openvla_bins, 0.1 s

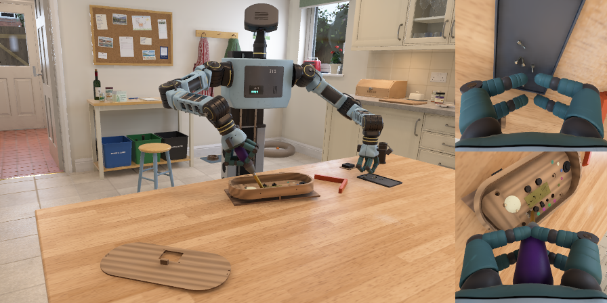R 69 46 1203, 48 84 24, 85 -38 -38, 0, tips 19 -7 105, 19 7 104, -19 11 106, -19 -10 106. L 590 97 1499, 0 97 23, -65 17 -74, 8, tips 19 12 109, 19 -12 109, -19 -12 109, -19 12 109. Base. Camera 1228, 2 -97 -25

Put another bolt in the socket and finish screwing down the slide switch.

127 128 128 128 128 128 0 128 128 128 128 128 128 128 128 128 128 128 128 128 128 128 128 128 128 19 128 128 128 128 128 128 128 128 128 128 128 128 128 128 128
